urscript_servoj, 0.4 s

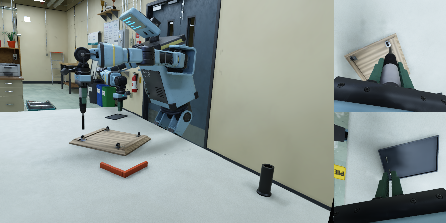R joints 85 40 -101 136 -124 86 -21, 270 -140 49, 0 0 -100, 87 50 0, 8. L joints 114 28 -98 40 97 -87 12, 665 345 214, -1 0 -100, 0 -100 0, 31. Torso joints 448. Base. Camera 966 1506 419, -55 -81 -20, -83 55 6
servoj([1.4841, 0.7064, -1.7612, 2.3685, -2.1697, 1.4989, -0.3725]) # right
rq_move(236) # right
servoj([1.9911, 0.4815, -1.7073, 0.6967, 1.6857, -1.5255, 0.2059]) # left
rq_move(183) # left
set_torso([0.448])
set_base([0.000, 0.000, 0.0000])

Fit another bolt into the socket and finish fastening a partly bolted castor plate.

servoj([1.4660, 0.6417, -1.7865, 2.3534, -2.1987, 1.5082, -0.3163]) # right
rq_move(234) # right
servoj([1.9918, 0.4812, -1.7096, 0.7006, 1.6828, -1.5258, 0.2105]) # left
rq_move(254) # left
